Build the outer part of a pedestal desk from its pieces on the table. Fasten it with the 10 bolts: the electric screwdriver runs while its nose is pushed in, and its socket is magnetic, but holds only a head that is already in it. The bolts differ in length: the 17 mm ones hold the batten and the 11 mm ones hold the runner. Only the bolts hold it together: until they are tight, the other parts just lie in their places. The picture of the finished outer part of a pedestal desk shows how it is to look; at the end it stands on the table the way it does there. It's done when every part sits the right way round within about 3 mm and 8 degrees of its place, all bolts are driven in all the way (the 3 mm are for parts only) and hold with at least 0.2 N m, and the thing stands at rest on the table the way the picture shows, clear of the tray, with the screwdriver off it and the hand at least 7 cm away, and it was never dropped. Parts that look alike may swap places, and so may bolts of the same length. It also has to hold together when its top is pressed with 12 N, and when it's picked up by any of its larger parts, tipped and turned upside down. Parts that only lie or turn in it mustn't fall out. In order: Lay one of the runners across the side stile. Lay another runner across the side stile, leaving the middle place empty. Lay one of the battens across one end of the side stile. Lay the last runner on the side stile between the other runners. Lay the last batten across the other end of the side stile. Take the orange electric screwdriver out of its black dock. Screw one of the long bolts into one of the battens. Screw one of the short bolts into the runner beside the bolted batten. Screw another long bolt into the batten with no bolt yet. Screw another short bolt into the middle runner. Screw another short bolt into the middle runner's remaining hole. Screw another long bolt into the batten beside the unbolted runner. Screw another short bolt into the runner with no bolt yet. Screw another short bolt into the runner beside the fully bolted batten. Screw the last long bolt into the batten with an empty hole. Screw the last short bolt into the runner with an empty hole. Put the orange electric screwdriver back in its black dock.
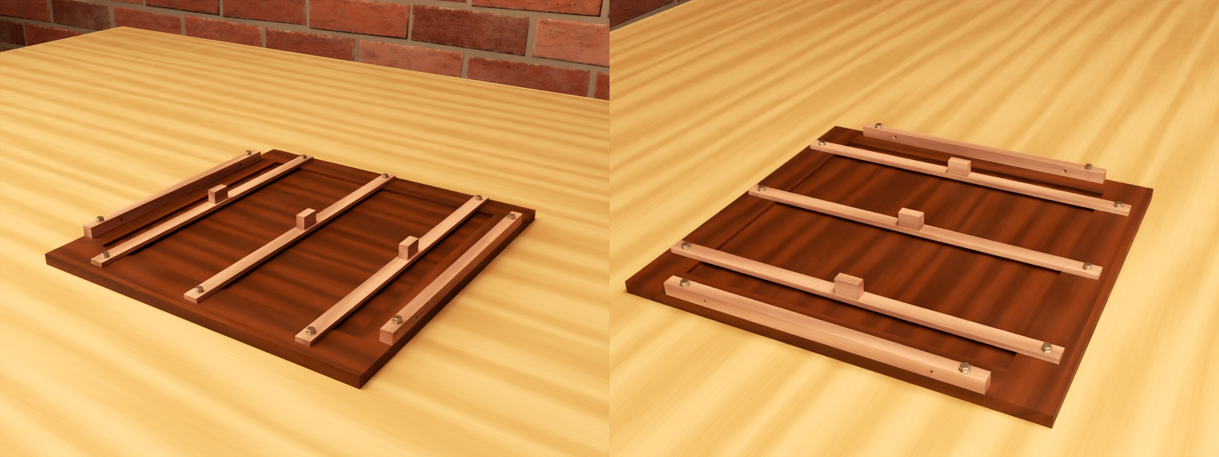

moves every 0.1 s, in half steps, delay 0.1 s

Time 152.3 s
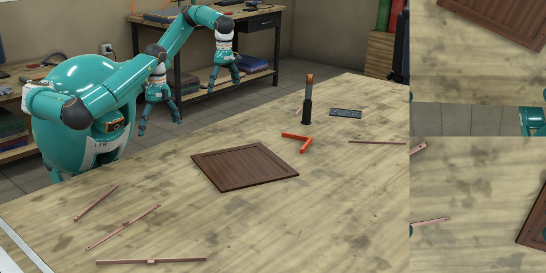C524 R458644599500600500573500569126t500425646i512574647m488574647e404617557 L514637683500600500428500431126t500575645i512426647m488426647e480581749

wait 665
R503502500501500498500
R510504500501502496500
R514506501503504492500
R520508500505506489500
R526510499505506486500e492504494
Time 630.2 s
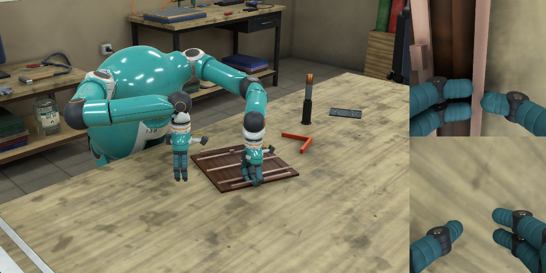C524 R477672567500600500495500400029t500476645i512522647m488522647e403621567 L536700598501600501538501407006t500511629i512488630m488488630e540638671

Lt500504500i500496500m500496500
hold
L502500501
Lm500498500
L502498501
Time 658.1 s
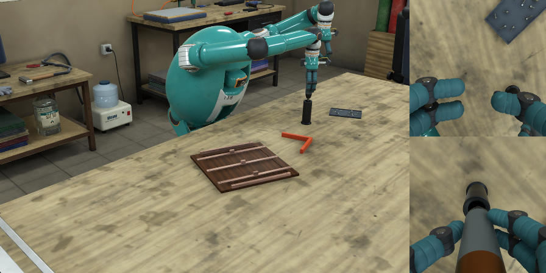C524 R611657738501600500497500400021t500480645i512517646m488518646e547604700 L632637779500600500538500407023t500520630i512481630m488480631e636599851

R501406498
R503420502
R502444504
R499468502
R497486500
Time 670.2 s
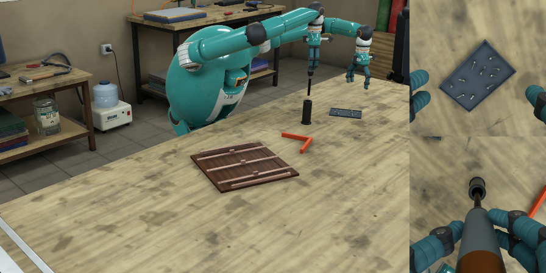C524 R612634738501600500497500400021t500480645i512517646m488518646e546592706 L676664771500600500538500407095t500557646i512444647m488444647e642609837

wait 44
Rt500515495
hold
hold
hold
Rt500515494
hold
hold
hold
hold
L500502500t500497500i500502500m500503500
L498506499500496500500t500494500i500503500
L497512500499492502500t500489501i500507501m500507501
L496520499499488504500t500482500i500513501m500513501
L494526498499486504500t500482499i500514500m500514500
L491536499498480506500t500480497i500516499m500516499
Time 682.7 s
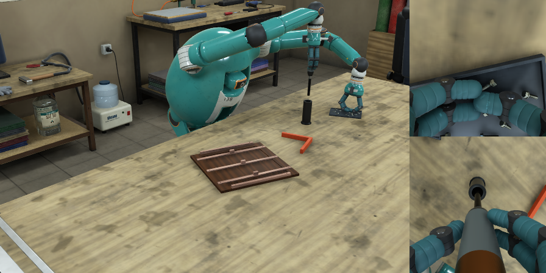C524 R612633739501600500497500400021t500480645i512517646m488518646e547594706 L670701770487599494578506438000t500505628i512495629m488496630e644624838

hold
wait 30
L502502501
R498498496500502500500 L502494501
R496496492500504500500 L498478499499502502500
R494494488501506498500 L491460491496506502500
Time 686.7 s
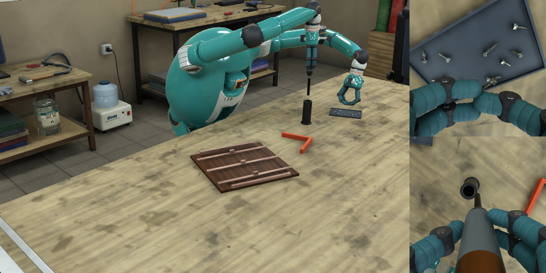C524 R609631732504600502485502401021t500480645i512517646m488518646e542593700 L662689761477596484559501419000t500505628i512495630m488496630e644621838

R478480455505524494500 L452476440467554511500
R475480452503526492500 L452476440466552510500
R477482454505526494500 L454476444463550510500
R478484455505526494500 L453476446460548508500
R478486452505526494500 L453476442458546507500e503516475
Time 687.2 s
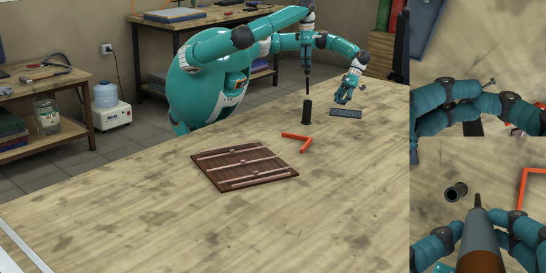C524 R603626719511599504462508408021t500480645i512517646m488518646e532591689 L648682745456585471514475404000t500505628i512495630m488496630e645626831

R476486451505526494500 L453476439456546505500
R476490448507526493500 L450480439453544503500
R476492451507526493500e451498465 L447484440452542502500
R478496452506526495500m500488496 L446486438452540502500
R478496452506524495500 L445486436450536501500
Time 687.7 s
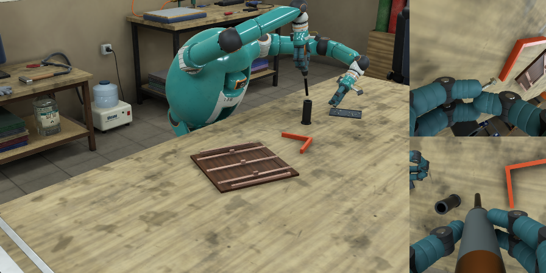C524 R596624706519598506441516421021t500480645i512517646m488518646e520592679 L634676728438568460479437425000t500505628i512495630m488496630e646633823

R480500453507524493500 L446494438447534498500
R478498455507524493500 L449496438445532497500
R476496458507524493500 L449500438444528496500
R476498458506524495500 L447500440444526496500
R479504458506522495500 L449500441442524495500
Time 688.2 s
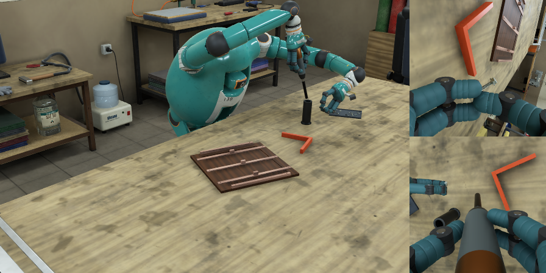C524 R590624694527596507426525438021t500480645i512517646m488518646e508594672 L619674711426546452461411475000t500505628i512495630m488496630e643646812

R484508461506518495500 L449500441440522494500
R488514472505514496500 L449502441440518494500
R495518484504510498500 L451500442442516495500
R497518493 L455500450451514496500
R500516500500502500500 L464500461462510497500
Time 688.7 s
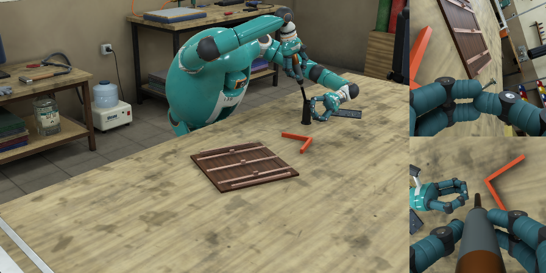C524 R587628686531595507419531450021t500480645i512517646m488519646e500597667 L605673695417522448458415532000t500505628i512495629m488496630e635662799

R499510504 L477500474475506497500
R499504504 L487500483485502497500
hold
R500500500
hold
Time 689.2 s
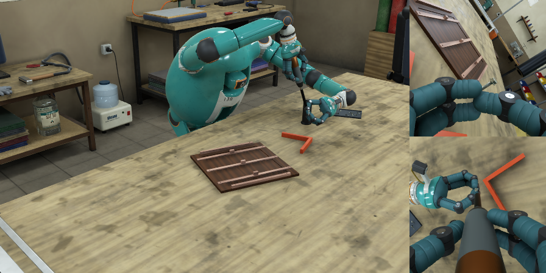C524 R587630686532595507419531450021t500480645i512517646m488519646e500598667 L600673689416515448457423547000t500505628i512495629m488496630e630666792

hold
R499498502
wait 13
Li500501500
Lt500499500
Lm500501500
hold
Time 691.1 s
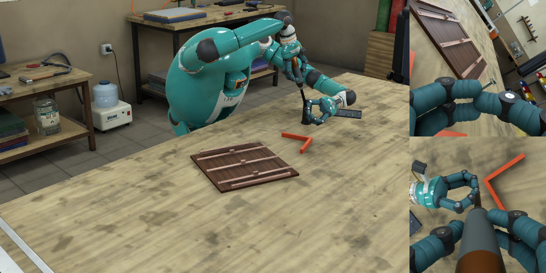C524 R587630686531595507419531450021t500480645i512517646m488519646e500599667 L600673689416515448457423547000t500505628i512495630m488496630e630666792

hold
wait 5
Lt500500499
hold
hold
Lt500499500
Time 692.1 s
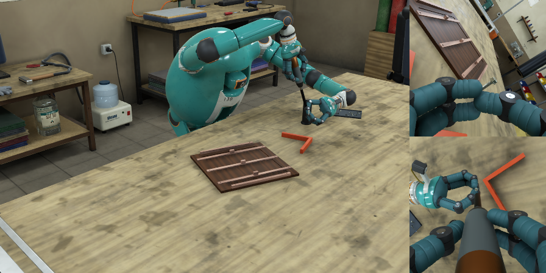C524 R587630686531595507419531450021t500480645i512517646m488519646e500599667 L600673689416515448457423547000t500505628i512496630m488496630e630666792

hold
hold
hold
hold
hold
hold
hold
hold
hold
hold
hold
hold
hold
hold
hold
hold
hold
hold
hold
Rm500487495
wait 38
Rt500516494
hold
hold
hold
hold
hold
hold
hold
hold
hold
hold
hold
hold
hold
hold
hold
hold
hold
hold
hold
hold
hold
hold
hold
hold
hold
R500498500
R503498500499496502500
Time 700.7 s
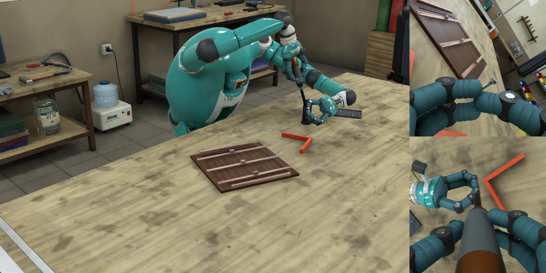C524 R587630686531595507419531450021t500480645i512517646m488518646e500599667 L600673689416515448457423547000t500505629i512495630m488496630e630666792

R506500502498490503500
R512500504495482506500
R519500504494474508500
R525502503492466511500
R527504500491462513500
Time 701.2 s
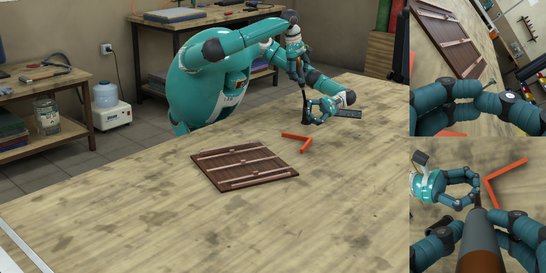C524 R590630687525596508427524437021t500480645i512517646m488518646e505598668 L600673689416515448457423547000t500505629i512495630m488496630e630666792

R524502498491466513500
R518500499492472511500
R513500499494480508500
R507498500498488503500
R503498500497494500500
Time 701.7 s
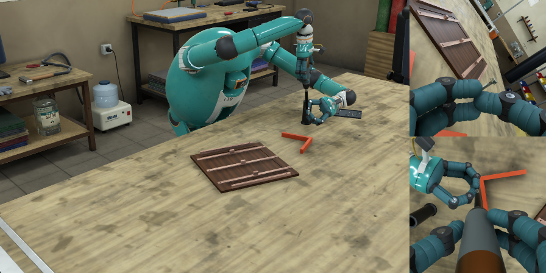C524 R595631686513599507444513418021t500480645i512517646m488518646e518598674 L600673690416515448457423547000t500505629i512495630m488496630e630666792

hold
R500498500500500500500
hold
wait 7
Ri500490496
hold
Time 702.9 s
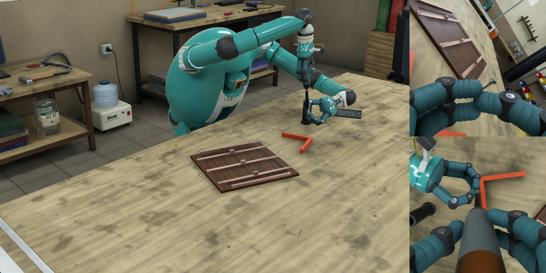C524 R596631686512599507446512417021t500480645i512517646m488519646e518598675 L600673689416515448457423547000t500505629i512495630m488496630e630666792

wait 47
L497496500
L493490503
L493488503
L498490503
L499492502
L499492502
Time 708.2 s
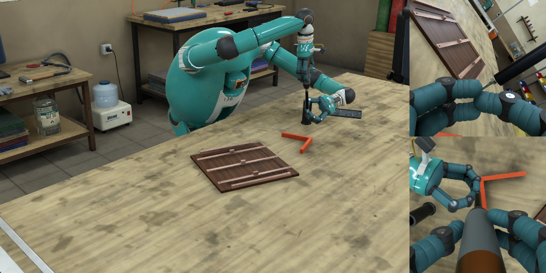C524 R596631686512599507446512417021t500480645i512517646m488518646e518598675 L599671690416515448457423547000t500505629i512495630m488496630e631666793

L498494499
L498496499
L500498500499502502500
L500498503
L499498502500500500500
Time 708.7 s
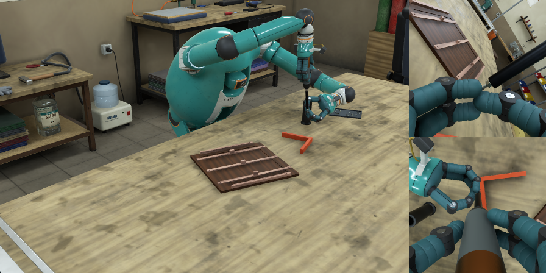C524 R596631686513599507446512417021t500480645i512517646m488519646e518598675 L599670690416514448458423547000t500505629i512495630m488496630e631665793

L496498499
hold
L496500495
L501500496
L504498498
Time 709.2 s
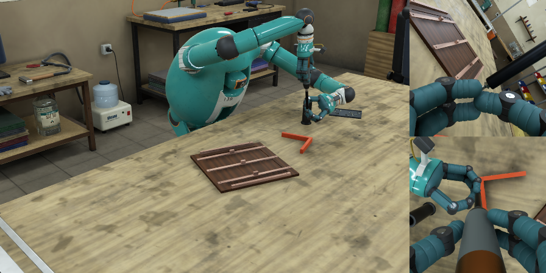C524 R596631686512599507446512417021t500480645i512517646m488519646e518598675 L598670690416514448458423547000t500505629i512495630m488496630e631665792

L504498501
L502498504
L499500504
L497500500
hold
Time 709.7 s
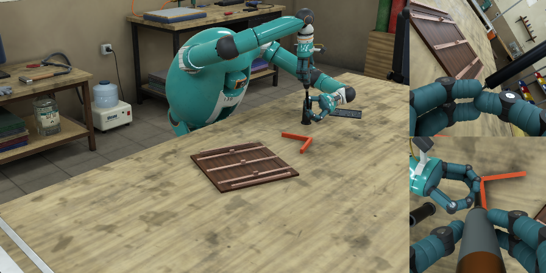C524 R596631686513599507446512417021t500480645i512517645m488519646e518598675 L599669690416514448458423547000t500505629i512495630m488496630e631665793

hold
L502502501
L502506501
L502512501
L503516502
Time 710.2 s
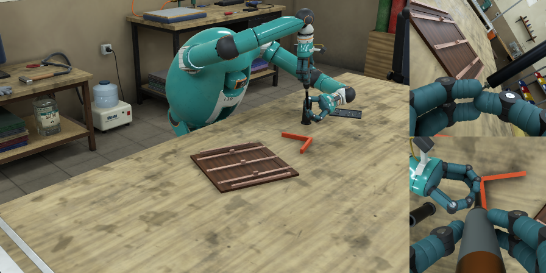C524 R596631686512599507446512417021t500480645i512517645m488519646e518598675 L599670690416514448458423547000t500505629i512495630m488496630e631666793

L503518502
L503518500
L503514500
L504506498
L504500498
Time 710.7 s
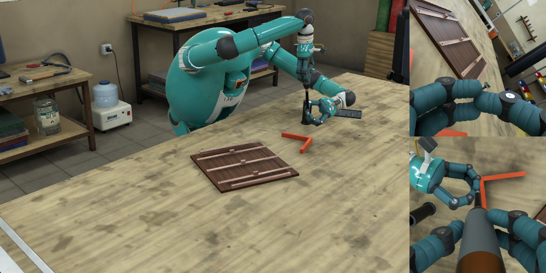C524 R596631686512599507446512417021t500480645i512517645m488519646e518598675 L600674690416514448458423547000t500505629i512495630m488496630e630667792

hold
hold
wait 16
Ri500490497
hold
hold
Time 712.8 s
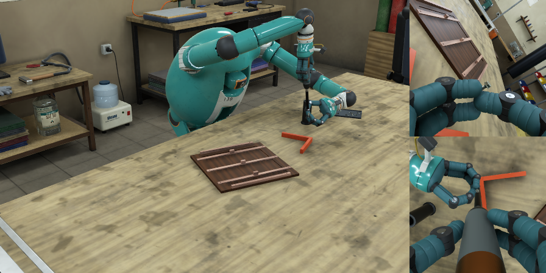C524 R596631686512599507446512417021t500480645i512517646m488519646e518598675 L600674690416514448458423547000t500505629i512495630m488496630e629667792

hold
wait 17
L500498500
L496490502
L490480503
L493482503
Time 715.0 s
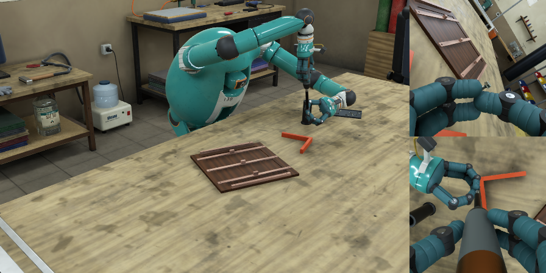C524 R596631686512599507446512417021t500480645i512517646m488519646e518598675 L600673690416514448458423547000t500505629i512495630m488496630e630667792

L497488500
L500492500
L500492500
L500494500
hold
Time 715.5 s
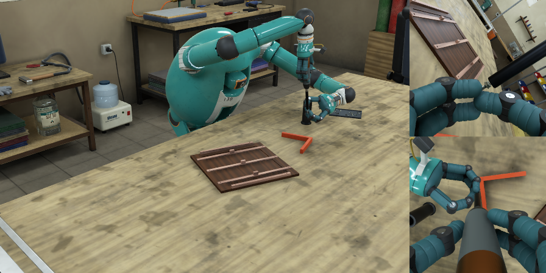C524 R596631686512599507446512417021t500480645i512517646m488519646e518598675 L599670690416514448458423547000t500505629i512495630m488496630e631666793

L497498500
L496498499
L498500499
L502500497
L504500498
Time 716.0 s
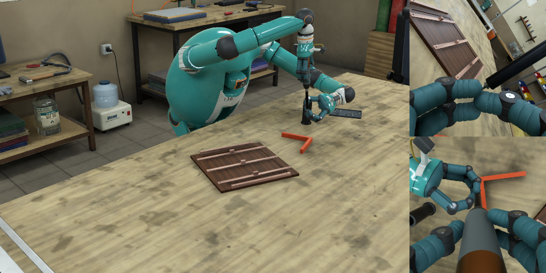C524 R596631686512599507446512417021t500480645i512517646m488519646e518598675 L599670690416514448458423547000t500505629i512495630m488496630e631666793

L503498502
L502498504
L499498504
L496498502
L496498499
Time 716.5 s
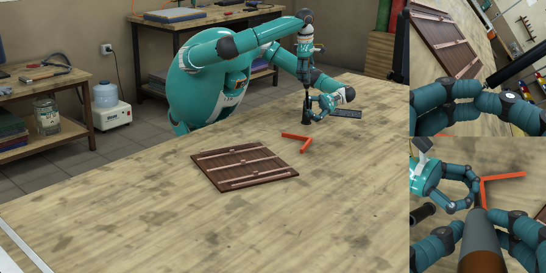C524 R596631686513599507446513417021t500480645i512517646m488519646e518598675 L599669690416514448458423547000t500505629i512495630m488496630e631665793

Ri500489496
L501500498
L503500500
L502500501
L500504500
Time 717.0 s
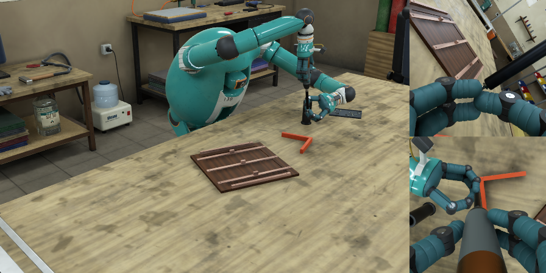C524 R596631686513599507446512417021t500480645i512517646m488519646e518598675 L599669690416514448458423547000t500505629i512495630m488496630e631665793

L500508500
L500514500
L502518501
L502518501
L503514502
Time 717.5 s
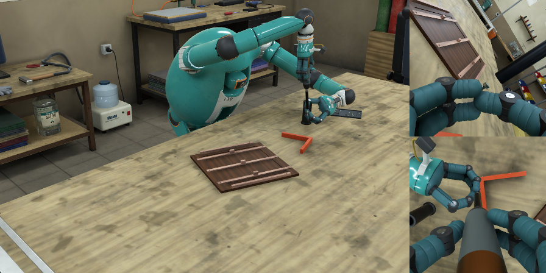C524 R596631686512599507446512417021t500480645i512517646m488519646e518598675 L599672690416514448458423547000t500505629i512495630m488496630e630667793

L506510499
L507504497
L502500497
L501500498
hold
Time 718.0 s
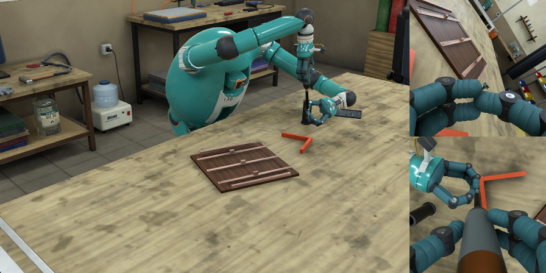C524 R596631686512599507446512417021t500480645i512517646m488519646e518598675 L600674690416514448458423547000t500505629i512495630m488496630e629667792

hold
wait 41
L496490499
L493480500
L494480501
L497488500
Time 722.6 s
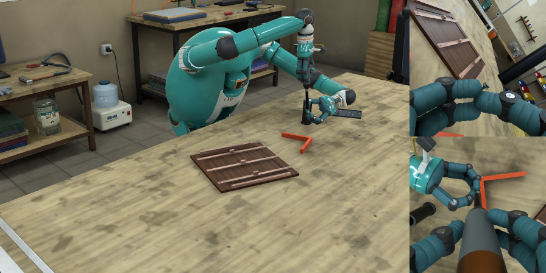C524 R596631686512599507446512417021t500480645i512517646m488519646e518598675 L599671690416514448458423547000t500505629i512495630m488496630e630666792

L498492499
Rt500515494 L497492500
hold
hold
L500498500
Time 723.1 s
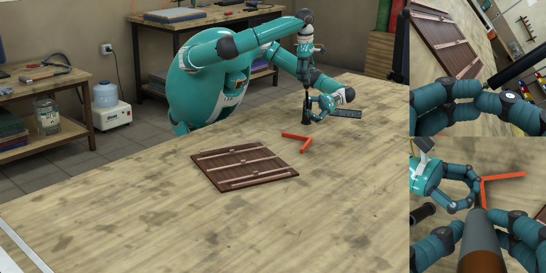C524 R596631686512599507446512417021t500480645i512517646m488519646e518598675 L599670690416514448458423547000t500505629i512495630m488496630e630666792

L501496498
L503496500
L503498502
L502496504
L498496503e505494506
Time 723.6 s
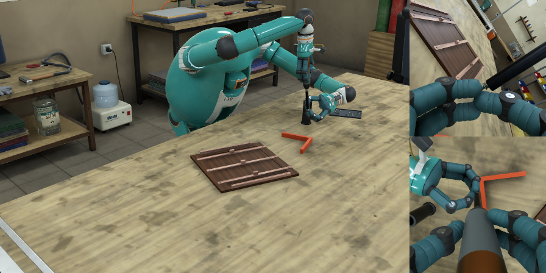C524 R596631686513599507446512417021t500480645i512517646m488519646e518598675 L599669690416514448458423547000t500505629i512495630m488496630e631665792

L496498499
L495500496
L496500495
L501500496
L503498500
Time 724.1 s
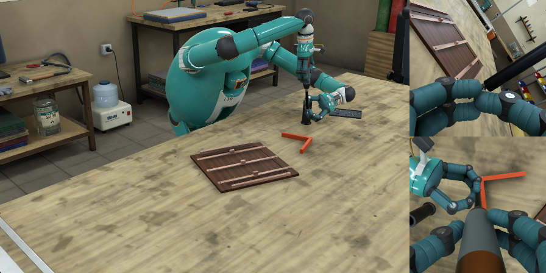C524 R596631686512599507446512417021t500480645i512517646m488519646e518598675 L599669689416514448458423547000t500505629i512495630m488496630e631665792

L500498503
hold
hold
L500504503
L499508504
